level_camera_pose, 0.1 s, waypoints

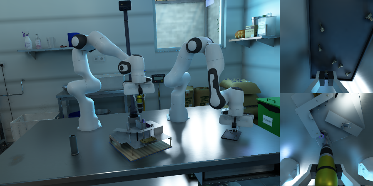R -21 307 1306, 0 100 -3, -99 -1 -10, 34. L 597 551 1278, 0 100 -1, -87 0 49, 6. Camera 572, -1 20 98, 100 6 0
R495577577500600497401499490034 L649638569500600499413500549006

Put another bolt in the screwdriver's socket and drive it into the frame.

R495577577500600497401499490024 L650638568500600500412500548007
